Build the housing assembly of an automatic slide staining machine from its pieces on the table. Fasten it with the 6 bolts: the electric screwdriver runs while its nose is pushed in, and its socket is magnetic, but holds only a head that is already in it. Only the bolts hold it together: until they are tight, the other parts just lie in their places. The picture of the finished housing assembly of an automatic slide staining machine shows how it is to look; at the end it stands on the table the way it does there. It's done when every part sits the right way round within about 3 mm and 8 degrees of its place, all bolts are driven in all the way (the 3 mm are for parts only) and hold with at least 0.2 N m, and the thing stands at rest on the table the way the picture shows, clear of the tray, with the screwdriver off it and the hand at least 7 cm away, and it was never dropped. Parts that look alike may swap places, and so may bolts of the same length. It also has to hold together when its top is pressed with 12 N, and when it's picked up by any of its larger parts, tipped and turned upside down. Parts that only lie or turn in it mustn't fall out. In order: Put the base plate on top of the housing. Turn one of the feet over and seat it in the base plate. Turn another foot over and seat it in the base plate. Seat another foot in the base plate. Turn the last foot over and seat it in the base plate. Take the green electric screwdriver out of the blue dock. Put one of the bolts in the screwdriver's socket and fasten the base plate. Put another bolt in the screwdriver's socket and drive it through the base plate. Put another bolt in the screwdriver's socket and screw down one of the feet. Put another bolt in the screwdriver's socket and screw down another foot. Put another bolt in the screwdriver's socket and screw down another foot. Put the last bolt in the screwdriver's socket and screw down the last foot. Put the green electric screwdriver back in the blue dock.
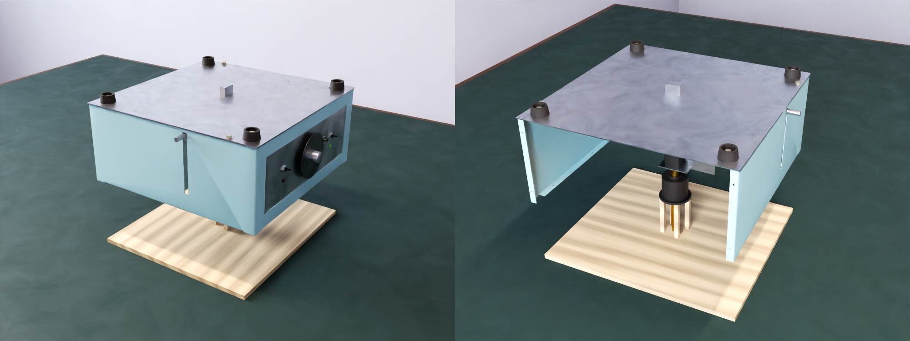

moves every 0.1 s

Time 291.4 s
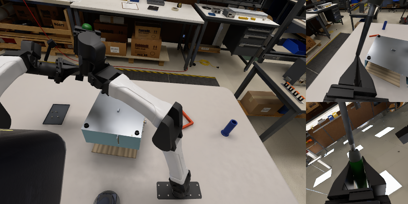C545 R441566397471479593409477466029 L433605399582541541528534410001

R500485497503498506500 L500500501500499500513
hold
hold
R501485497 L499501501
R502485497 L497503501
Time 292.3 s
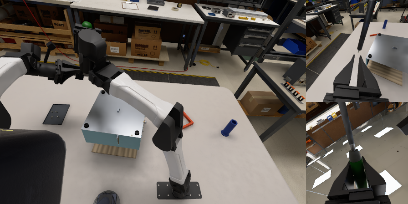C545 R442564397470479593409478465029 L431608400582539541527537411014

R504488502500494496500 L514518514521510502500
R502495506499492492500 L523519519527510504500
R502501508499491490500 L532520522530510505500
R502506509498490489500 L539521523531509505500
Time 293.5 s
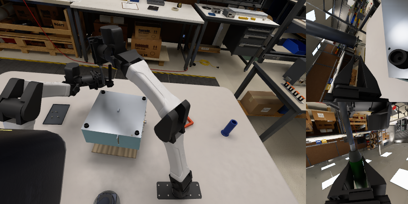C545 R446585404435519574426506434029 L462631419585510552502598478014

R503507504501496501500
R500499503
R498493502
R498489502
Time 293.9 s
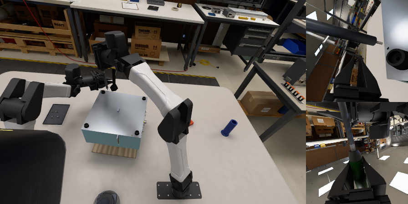C545 R448593405433524570429506430029 L463631419585508553502598481014

hold
hold
hold
hold
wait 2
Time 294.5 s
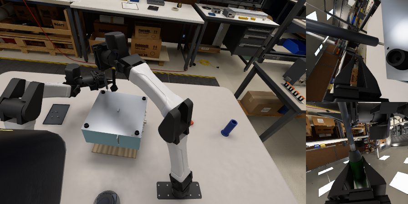C545 R448594405433524570429506430029 L463631419585508553502598481014

hold
hold
hold
hold
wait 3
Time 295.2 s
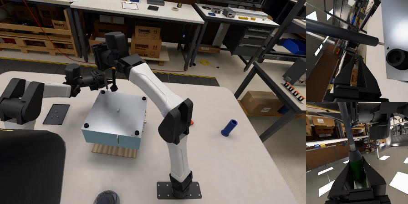C545 R448594405433524570429506430029 L463631419585508553502598481014

hold
hold
hold
hold
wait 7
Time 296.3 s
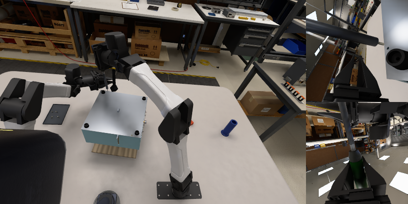C545 R448594405433524570429506430029 L463631419585508553502598481014

hold
hold
R497486502
R497488502
R498490503
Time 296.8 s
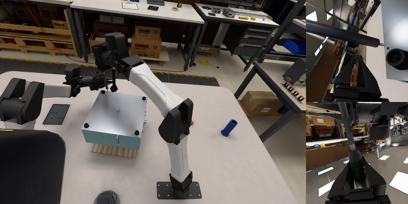C545 R448594405433524570429506430029 L463631419585508553502598481014

R498490503
R497489502
R497488502
hold
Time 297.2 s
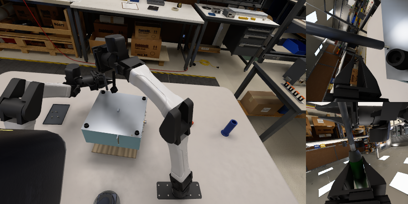C545 R448596405433524570429506430029 L463631419585508553502598481014

hold
R498486503506499503500
R499486503
R498486502505500504500
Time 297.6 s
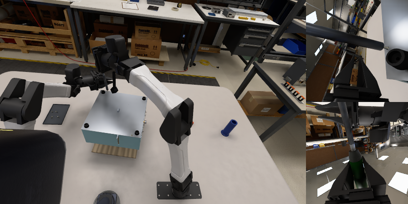C545 R448596405432524570430507429029 L463631419585508553502598481014

R498486502
R498486502503501505500
R498487502
hold
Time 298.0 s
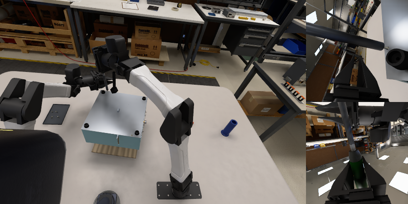C545 R448596405433524570429506430029 L463631419585508553502598481014

R498487502504499504500
R498487502505499503500
R498487502 L501501501
R498487503
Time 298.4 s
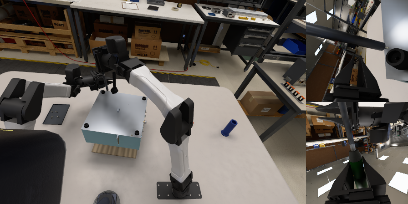C545 R448597405432524570429506429029 L463632419585509553502598481014

R497487502504500504500
R498486502503501505500
R498487502
R498488502
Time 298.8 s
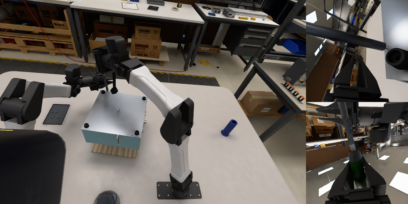C545 R448597405433524570429506430029 L463632419585509553502598481014

R498490502504500503500
R498489503
R498490503503500503500
hold
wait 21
